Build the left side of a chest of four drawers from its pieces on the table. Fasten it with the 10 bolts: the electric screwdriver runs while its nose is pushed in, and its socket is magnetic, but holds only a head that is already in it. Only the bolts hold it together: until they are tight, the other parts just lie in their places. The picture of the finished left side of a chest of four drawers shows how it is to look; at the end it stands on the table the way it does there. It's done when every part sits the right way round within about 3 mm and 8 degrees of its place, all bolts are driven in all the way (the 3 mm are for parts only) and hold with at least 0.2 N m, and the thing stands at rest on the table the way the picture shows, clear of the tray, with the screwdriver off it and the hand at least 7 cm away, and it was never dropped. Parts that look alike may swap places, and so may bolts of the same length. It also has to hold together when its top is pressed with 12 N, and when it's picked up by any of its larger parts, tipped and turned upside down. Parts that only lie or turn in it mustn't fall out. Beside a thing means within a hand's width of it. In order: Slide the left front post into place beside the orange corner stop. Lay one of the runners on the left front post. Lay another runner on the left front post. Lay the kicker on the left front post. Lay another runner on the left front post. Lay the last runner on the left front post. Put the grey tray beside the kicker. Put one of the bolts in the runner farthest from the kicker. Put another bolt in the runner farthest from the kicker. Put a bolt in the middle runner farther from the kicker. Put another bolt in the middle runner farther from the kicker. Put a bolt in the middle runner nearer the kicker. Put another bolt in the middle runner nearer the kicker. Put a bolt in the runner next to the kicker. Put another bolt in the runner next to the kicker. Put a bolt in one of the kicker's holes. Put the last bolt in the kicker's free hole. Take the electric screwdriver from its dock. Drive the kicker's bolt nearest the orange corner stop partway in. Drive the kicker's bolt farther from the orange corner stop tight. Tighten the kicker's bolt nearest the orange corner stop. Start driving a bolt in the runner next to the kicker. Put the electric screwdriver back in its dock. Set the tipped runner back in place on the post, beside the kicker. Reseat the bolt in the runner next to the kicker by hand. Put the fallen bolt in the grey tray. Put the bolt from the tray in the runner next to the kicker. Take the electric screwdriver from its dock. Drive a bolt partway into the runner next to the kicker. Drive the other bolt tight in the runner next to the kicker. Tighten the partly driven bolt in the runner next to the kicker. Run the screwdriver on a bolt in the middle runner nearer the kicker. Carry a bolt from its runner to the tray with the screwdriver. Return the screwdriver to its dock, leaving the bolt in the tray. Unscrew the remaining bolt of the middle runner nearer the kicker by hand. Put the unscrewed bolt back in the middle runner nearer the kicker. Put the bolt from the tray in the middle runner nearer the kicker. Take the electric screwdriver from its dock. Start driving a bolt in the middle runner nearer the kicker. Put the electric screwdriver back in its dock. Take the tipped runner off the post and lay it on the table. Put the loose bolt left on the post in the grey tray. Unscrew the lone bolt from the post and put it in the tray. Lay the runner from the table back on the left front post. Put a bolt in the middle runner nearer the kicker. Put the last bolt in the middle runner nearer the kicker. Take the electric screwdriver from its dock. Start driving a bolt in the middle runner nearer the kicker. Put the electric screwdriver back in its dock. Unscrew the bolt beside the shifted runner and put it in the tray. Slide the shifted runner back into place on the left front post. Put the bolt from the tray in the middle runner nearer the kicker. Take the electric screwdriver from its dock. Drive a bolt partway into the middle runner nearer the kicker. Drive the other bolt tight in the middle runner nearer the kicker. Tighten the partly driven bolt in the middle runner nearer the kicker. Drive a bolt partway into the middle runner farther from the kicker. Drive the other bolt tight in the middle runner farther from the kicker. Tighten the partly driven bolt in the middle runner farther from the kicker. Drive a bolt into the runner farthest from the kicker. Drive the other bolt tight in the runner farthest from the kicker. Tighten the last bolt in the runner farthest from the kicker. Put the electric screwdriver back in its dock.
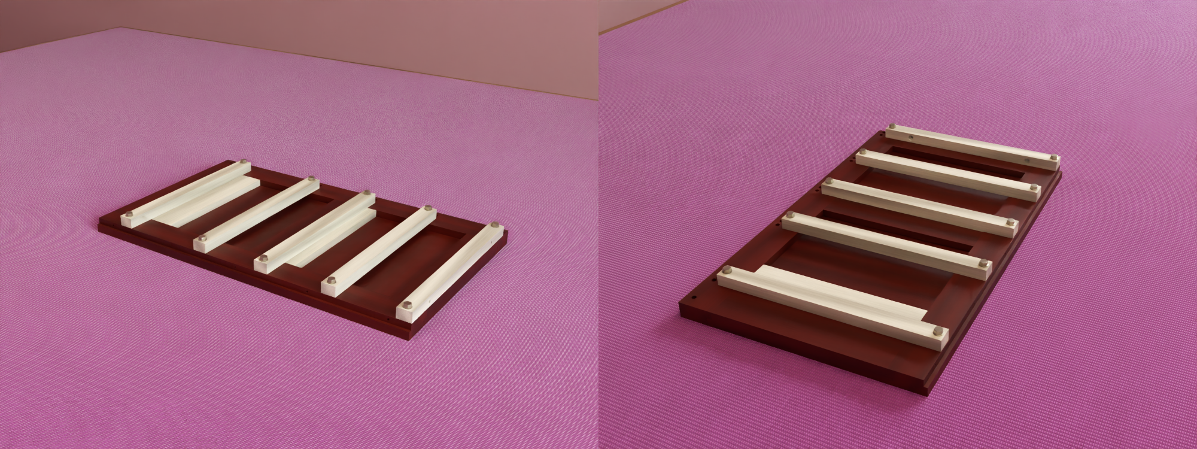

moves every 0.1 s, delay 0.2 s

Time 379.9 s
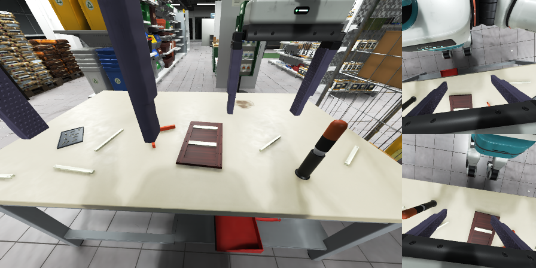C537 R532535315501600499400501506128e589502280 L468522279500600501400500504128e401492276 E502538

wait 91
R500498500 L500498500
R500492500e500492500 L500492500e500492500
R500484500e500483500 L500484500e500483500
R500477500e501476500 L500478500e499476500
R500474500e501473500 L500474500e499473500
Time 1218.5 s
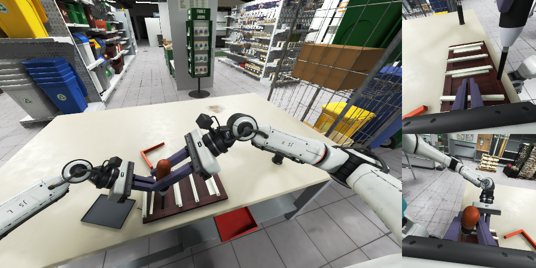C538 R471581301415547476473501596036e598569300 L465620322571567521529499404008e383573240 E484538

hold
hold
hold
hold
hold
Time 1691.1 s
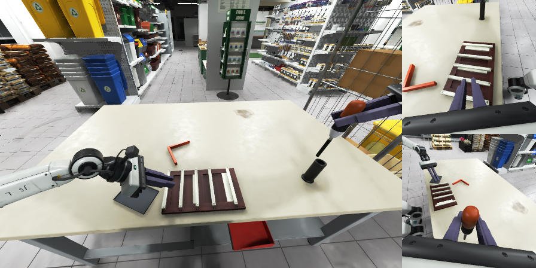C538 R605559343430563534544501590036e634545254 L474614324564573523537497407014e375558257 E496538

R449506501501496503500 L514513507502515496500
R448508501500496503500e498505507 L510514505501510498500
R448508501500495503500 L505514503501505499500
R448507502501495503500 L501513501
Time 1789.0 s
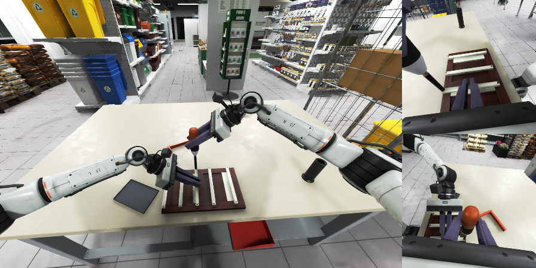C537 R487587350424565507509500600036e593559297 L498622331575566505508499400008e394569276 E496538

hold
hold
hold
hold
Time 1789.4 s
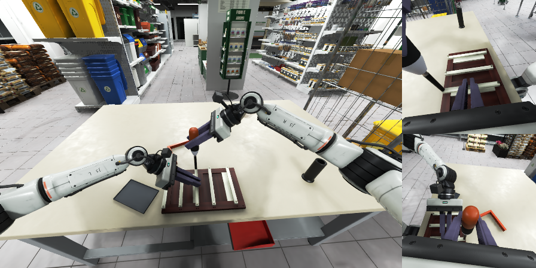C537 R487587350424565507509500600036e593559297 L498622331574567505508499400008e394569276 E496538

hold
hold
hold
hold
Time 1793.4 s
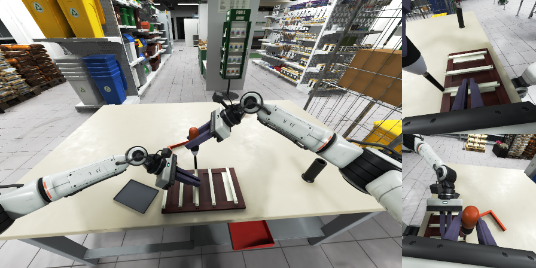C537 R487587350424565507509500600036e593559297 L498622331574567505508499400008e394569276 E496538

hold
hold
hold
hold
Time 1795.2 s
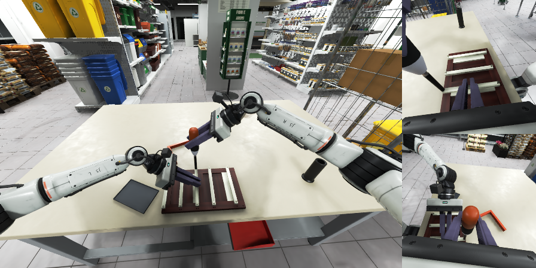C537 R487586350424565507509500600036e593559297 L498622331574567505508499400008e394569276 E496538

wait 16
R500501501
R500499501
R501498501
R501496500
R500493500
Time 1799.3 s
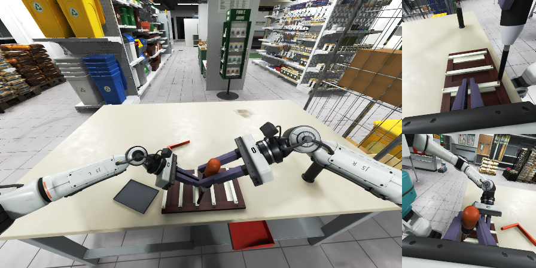C537 R500582309411546493492500600036e619566272 L498622331575566505508499400008e394569276 E496538

hold
hold
hold
hold
hold
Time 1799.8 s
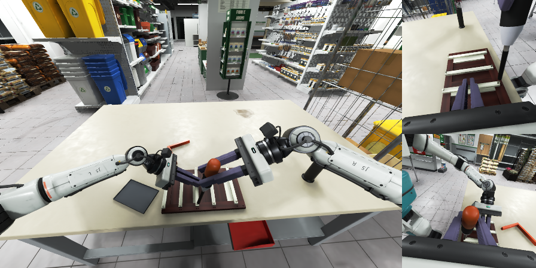C537 R500583309411546493492500600036e619566271 L498622331575566505508499400008e394569276 E496538

hold
hold
hold
hold
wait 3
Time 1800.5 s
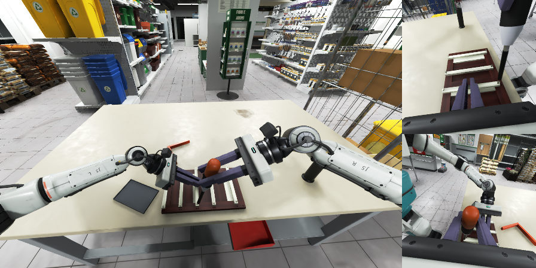C537 R500583309411546493492500600036e619566271 L498622331575566505508499400008e394569276 E496538

hold
hold
hold
hold
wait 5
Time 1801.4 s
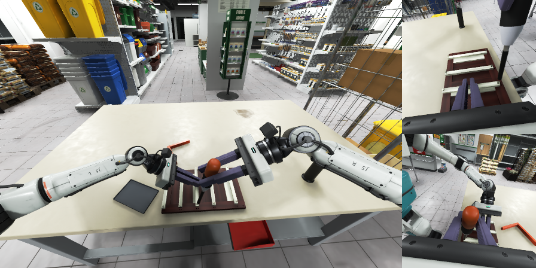C537 R500583309411546493492500600036e619566271 L498622331575566505508499400008e394569276 E496538

hold
hold
hold
hold
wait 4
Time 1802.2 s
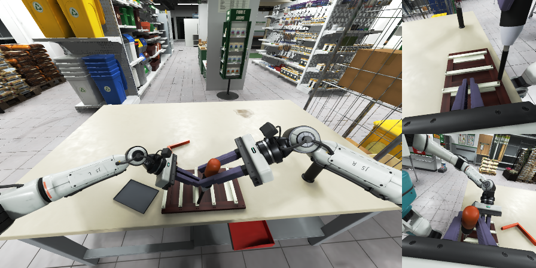C537 R500583309411546493492500600036e619566271 L498622331575566505508499400008e394569276 E496538

hold
hold
hold
hold
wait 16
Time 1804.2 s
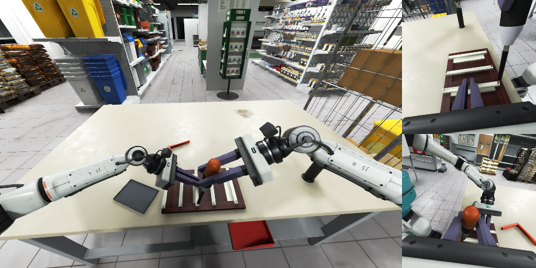C537 R500583309411546493492500600036e619566271 L498622331575566505508499400008e394569276 E496538

hold
hold
hold
hold
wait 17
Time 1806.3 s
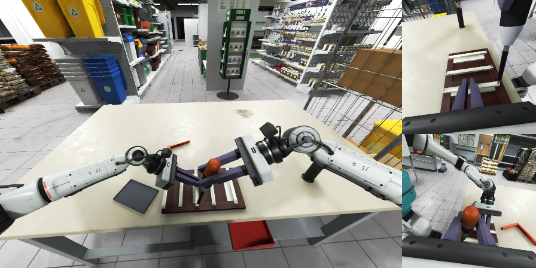C537 R500583309411546493492500600036e619566271 L498622331575566505508499400008e394569276 E496538

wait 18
R500501501
R500503501500500501500
R500505501499501501500
R501504502e502498499
R501503501 Le500498502
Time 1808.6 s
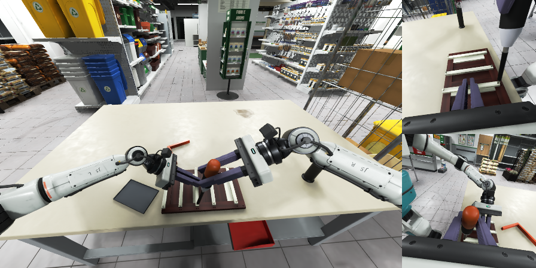C537 R500584309411545493492500600036e619566271 L498622331575566505508499400008e394569276 E496538

R500502501
hold
R500502501
R500502503 L498508498
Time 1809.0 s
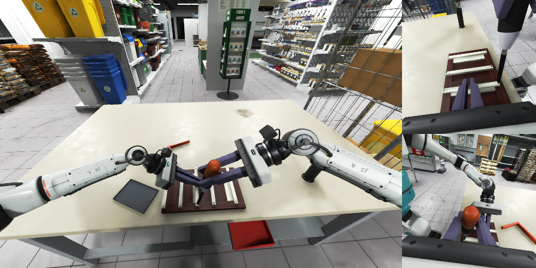C537 R500584309411545493493500600036e620566271 L498621331575566505508499400008e394568276 E496538

R499502502
R498502500
R497502499
R496500500500500498500
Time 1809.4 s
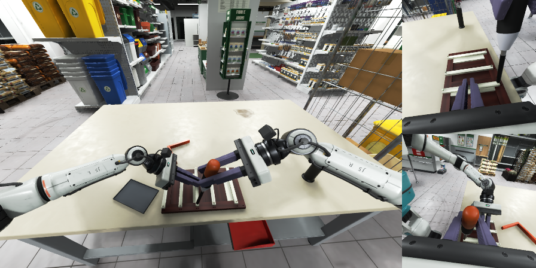C537 R499585310411545493492501600036e619566271 L498621331575566505508499400008e394568276 E496538

R494501501500500498500
R494501501500500498500
R494500500501500498500
R493500500501500497500
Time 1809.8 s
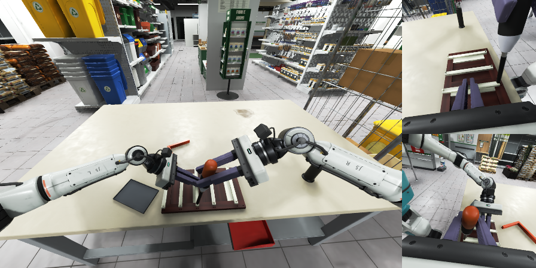C537 R498585310413548493493501600036e618566273 L498621331574567505508499400008e394567276 E496538

R493500501501500497500
R494501501500500498500
R495501500500500498500
R494501500500500497500
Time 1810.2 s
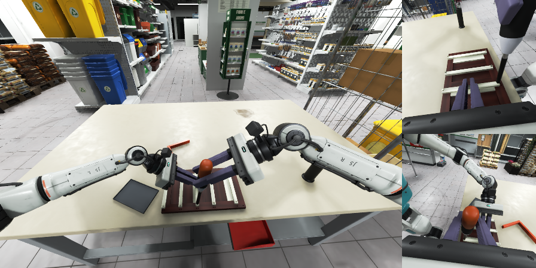C537 R495585309415553493493501600036e616565277 L498621331575566505508499400008e394568276 E496538

R494501500501500497500
R494500501501500497500
R495501501500500497500
R495501501500500497500
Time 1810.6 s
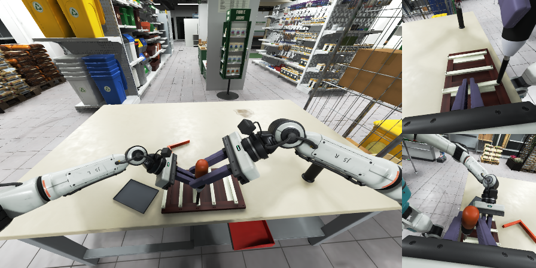C537 R493585309418558494493500600036e613563280 L498621331575566505508499400008e394568276 E496538

R495501500501500496500
R495502500500500497500
R496501501501500496500
R498504501501500497500
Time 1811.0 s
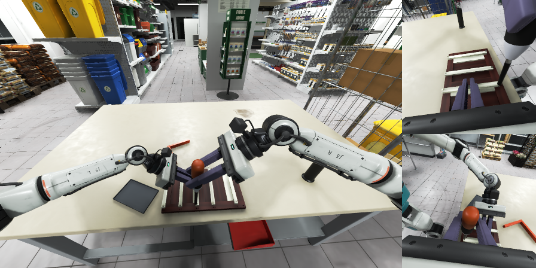C537 R491585309421561493493501600035e610562284 L498621331574567505508499400008e394567276 E496538

R500505501
R501505501
R501506501
R501506502
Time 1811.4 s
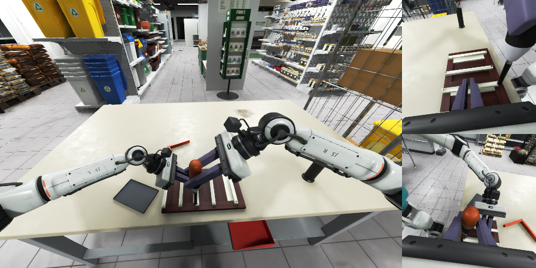C537 R490586309423563494493501600036e608562286 L498621331574567505508499400008e394568276 E496538

R501506501
hold
R500500501500500500500 L500501501500500500500
hold
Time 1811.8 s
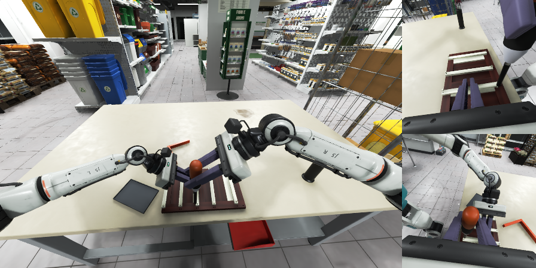C537 R490586309423563494493500600036e609562285 L498619332576565506508499400008e394568276 E496538

hold
hold
hold
hold
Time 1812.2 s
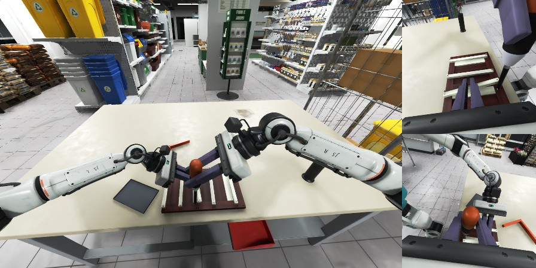C537 R490585309423563495492499600036e609562286 L499618332577564506508499400008e393568276 E496538

hold
hold
hold
hold
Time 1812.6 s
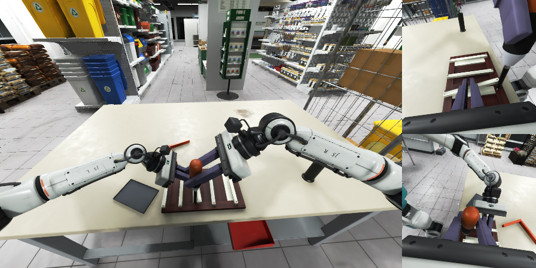C537 R490585310423563495492499600036e609562286 L499618332576564506508499400008e393567276 E496538

hold
hold
hold
hold
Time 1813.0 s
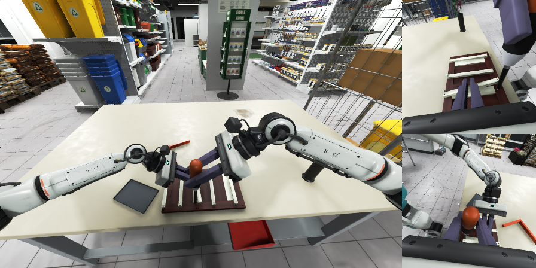C537 R490585309423563495492499600036e609562286 L499618332576564505508499400008e393567276 E496538

hold
hold
hold
hold
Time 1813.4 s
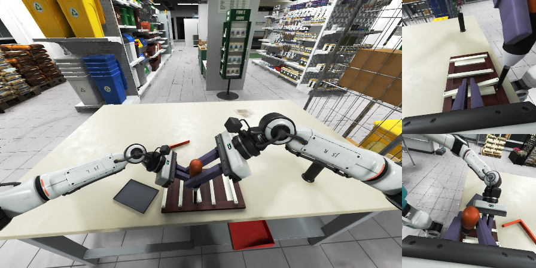C537 R490585309423563495492499600036e609562286 L499618332576564505508499400008e393567276 E496538

hold
hold
hold
hold
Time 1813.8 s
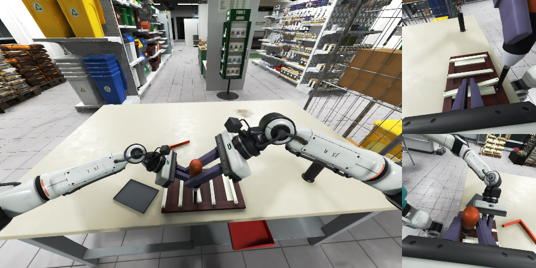C537 R490585309423563495492499600036e609562286 L499618332576564505508499400008e393567276 E496538

hold
hold
hold
hold
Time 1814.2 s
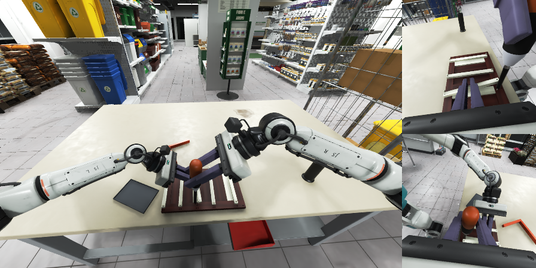C537 R490585309423563495492499600036e609562286 L499618332576564505508499400008e393567276 E496538

hold
hold
hold
hold
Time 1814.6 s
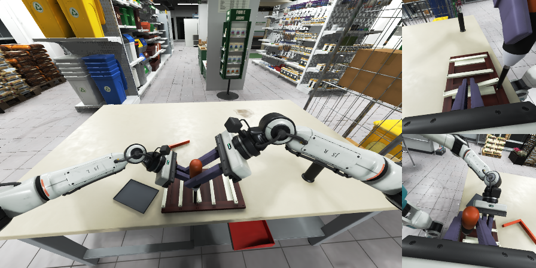C537 R490585309423563495492499600036e609562286 L499618332576564505508499400008e393567276 E496538

hold
hold
hold
hold
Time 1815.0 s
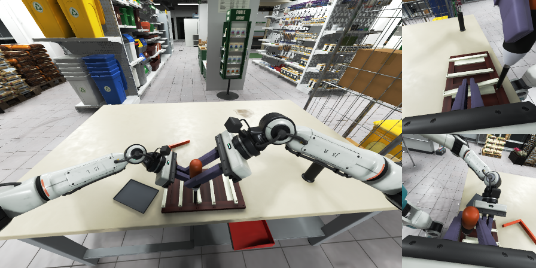C537 R490585309423563495492499600036e609562286 L498619332576565505508499400008e393567276 E496538

hold
hold
hold
hold
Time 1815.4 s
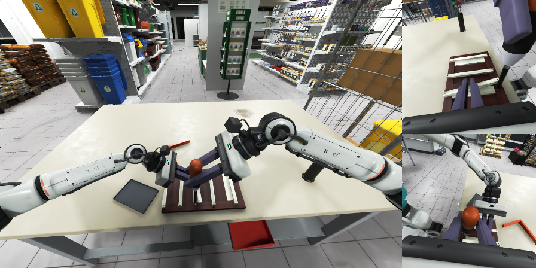C537 R490585309423563495492499600036e609562286 L498618332576565505508499400008e393567276 E496538

hold
hold
hold
hold
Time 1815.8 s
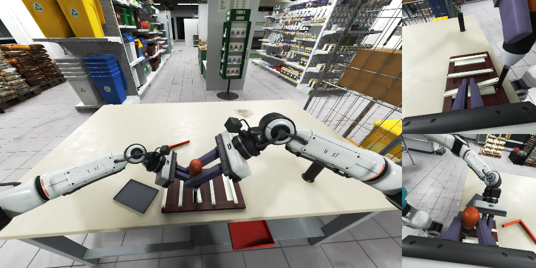C537 R490585309423563495492499600036e609562286 L498618332576564505508499400008e393567276 E496538

hold
hold
hold
hold
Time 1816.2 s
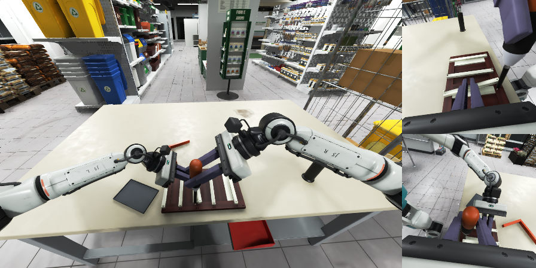C537 R490585309423563495492499600036e609562286 L498618332576565505508499400008e393567276 E496538

hold
hold
hold
hold
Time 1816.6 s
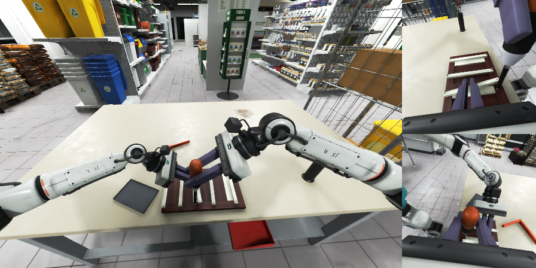C537 R490585309423563495492499600036e609562286 L498618332576564505508499400008e393567276 E496538

hold
hold
hold
hold
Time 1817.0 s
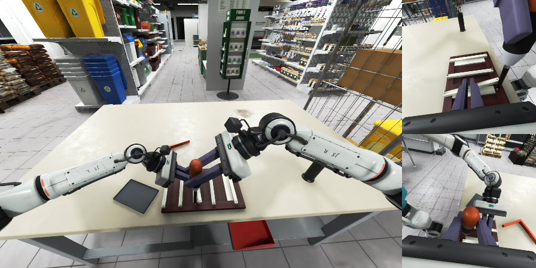C537 R490585309423563495492499600036e609562286 L498618332576564505508499400008e393567276 E496538

hold
hold
hold
hold
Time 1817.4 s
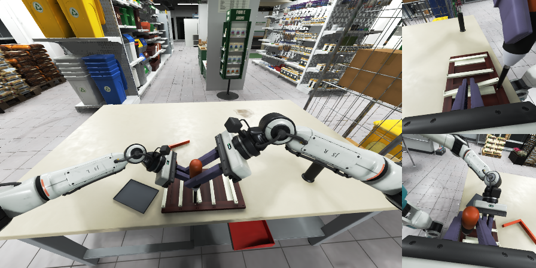C537 R490585309423563495492499600036e609562286 L499618332576564505508499400008e393567276 E496538

hold
hold
hold
hold
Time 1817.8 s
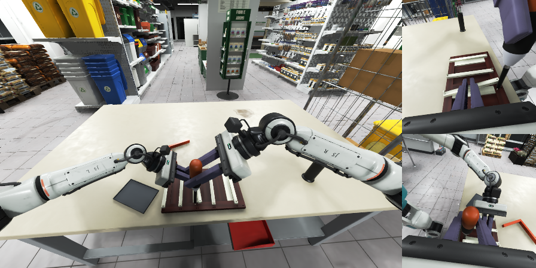C537 R490585309423563495492499600036e609562286 L498618332576564505508499400008e393567276 E496538

hold
hold
hold
hold
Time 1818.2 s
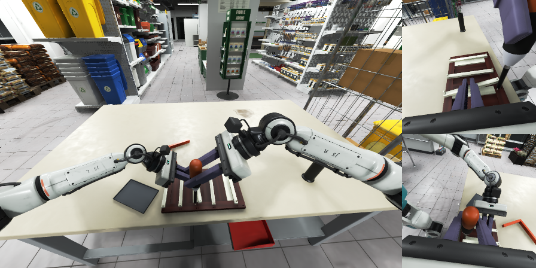C537 R490585309423563495492499600036e609562286 L499618332576564505508499400008e393567276 E496538

hold
hold
hold
hold
